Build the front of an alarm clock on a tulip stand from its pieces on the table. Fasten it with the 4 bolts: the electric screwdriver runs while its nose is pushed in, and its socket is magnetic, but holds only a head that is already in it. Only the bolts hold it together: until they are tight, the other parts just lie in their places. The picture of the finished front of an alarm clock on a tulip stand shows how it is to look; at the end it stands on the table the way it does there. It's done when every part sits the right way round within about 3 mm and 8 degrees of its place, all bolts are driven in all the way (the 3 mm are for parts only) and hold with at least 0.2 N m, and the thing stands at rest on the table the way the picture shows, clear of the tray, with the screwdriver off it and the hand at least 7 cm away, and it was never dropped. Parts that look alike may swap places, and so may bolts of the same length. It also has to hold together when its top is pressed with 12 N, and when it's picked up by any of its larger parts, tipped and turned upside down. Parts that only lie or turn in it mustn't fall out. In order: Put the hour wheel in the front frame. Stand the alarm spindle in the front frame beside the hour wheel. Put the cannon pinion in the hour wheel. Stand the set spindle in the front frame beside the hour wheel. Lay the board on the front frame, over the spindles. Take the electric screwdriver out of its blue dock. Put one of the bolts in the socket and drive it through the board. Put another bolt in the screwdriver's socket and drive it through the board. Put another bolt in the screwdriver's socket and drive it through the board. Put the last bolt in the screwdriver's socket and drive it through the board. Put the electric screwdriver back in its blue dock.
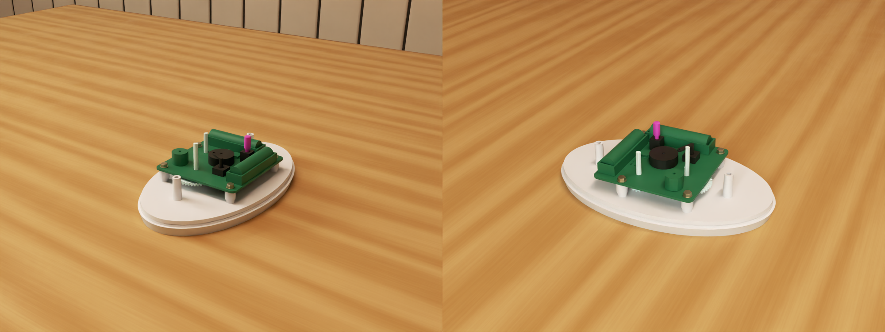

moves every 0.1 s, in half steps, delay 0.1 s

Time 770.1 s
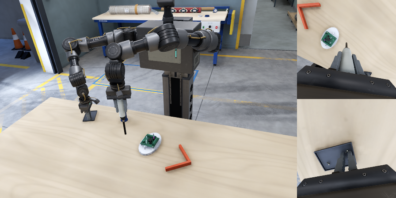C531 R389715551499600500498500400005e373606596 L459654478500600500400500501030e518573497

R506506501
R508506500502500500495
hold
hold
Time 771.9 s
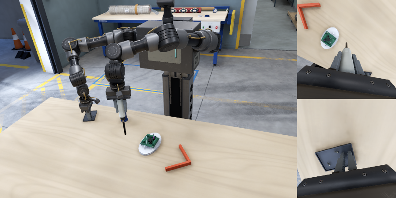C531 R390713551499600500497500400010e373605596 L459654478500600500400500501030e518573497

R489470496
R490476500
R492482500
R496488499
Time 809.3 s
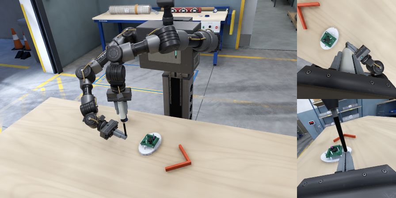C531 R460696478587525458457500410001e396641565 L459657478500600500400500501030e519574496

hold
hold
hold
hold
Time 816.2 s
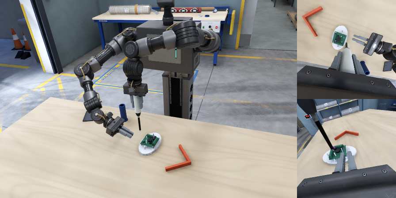C531 R472696480583539460456501410009e396635561 L481659489500600500407500537030e540570482

R554518503505500513500 L517548511500510500500
R533518501504500507500 L507536505
R516514501503500503500 L502522502
R506508501 L500510502
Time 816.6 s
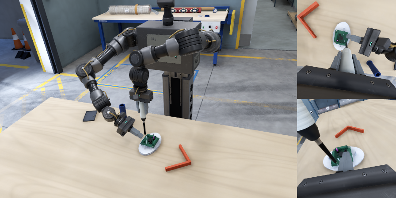C531 R482700480580547462457500410000e400636557 L484668491500600500410500543030e540575480

L500502500
hold
hold
L500498502
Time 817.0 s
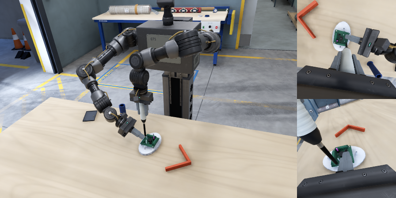C531 R482701480579547462456501410000e400636557 L484669491500600500410500543030e540575480

hold
hold
hold
hold
hold
hold
hold
hold
hold
hold
hold
hold
hold
hold
hold
hold
L500498500
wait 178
R500504502 Le495494505
R502510502 L498500500
R502514502
R500512500
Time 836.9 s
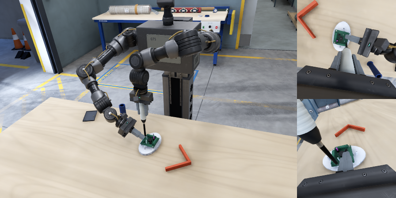C531 R483702481579547462457501410000e401637557 L483669491500600500410500543030e539575480

R500510500 L500498500500500498500
R500508500 L500500500
R500508500
R500508500 L500502502
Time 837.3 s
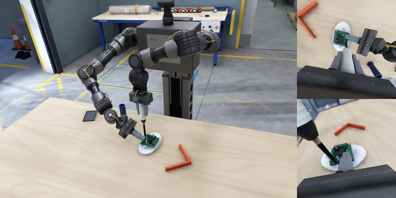C531 R482704480579547462456501410000e401638556 L483670491501600500410501543030e539575480

hold
R500510502 L500502500
L500502500
L500502500
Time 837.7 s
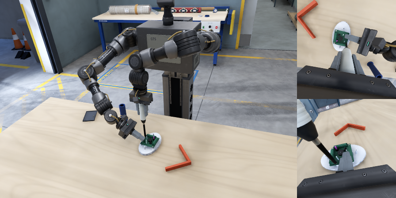C531 R483704480580546462457500410000e401638557 L483670491500600500410500543030e539576480

hold
L500500500
L500500500
hold
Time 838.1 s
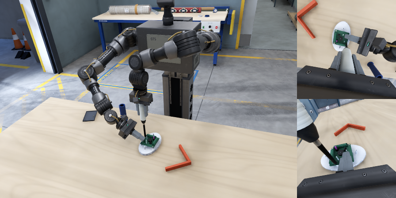C531 R483704480580546462457500410000e401639557 L483671491500600499410501543030e538576480

hold
hold
L500498500502500500500
hold
hold
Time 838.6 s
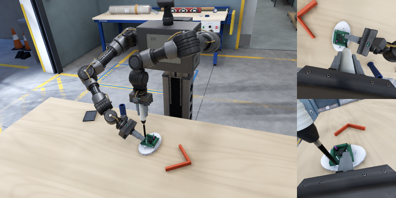C531 R483704480580546462457500410000e401639557 L483671491500600500410501543030e538576480

hold
L500500500
L500504500
L500506500
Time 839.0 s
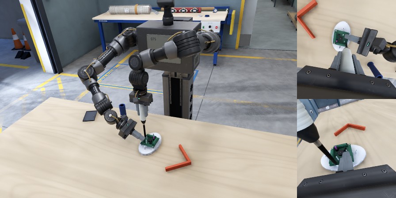C531 R483704480580546461457500410000e401639557 L483671491500600500410500543030e538576480

L500508500
L502510500
hold
hold
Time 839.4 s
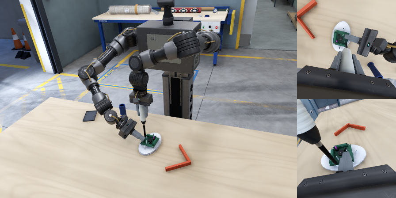C531 R483704480580546461456500410000e401639557 L483672491500600499410500543030e538577480

L500508500
hold
hold
L500508500
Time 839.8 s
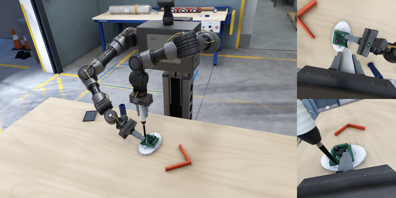C531 R483704480580546461457500410000e401639557 L483672491500600499410501543030e538577480

hold
L502508500
L502510500
hold
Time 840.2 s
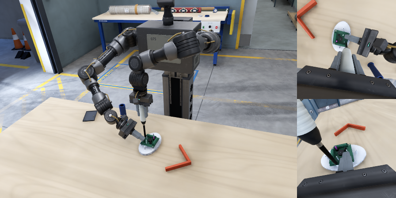C531 R483704480580546461457500410000e401639557 L483672491500600499410500543030e538577480

L500508500
L500508500
hold
L500510500
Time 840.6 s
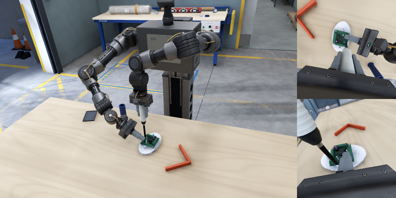C531 R483704480580546461457500410000e401639557 L483672491500600499410501543030e538577480

hold
hold
hold
hold
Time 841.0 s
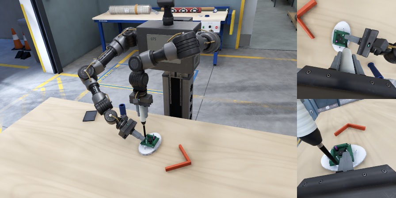C531 R483704480580546461457500410000e401639557 L483672491501600499410501543030e538578480

L502510500
hold
hold
hold
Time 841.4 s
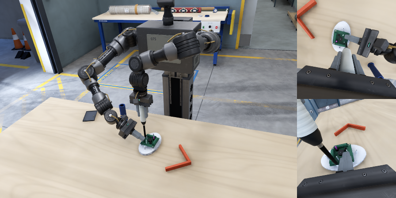C531 R483704480580546461457500410000e401639557 L483673491500600499410500543030e538578480

hold
hold
hold
L500510500
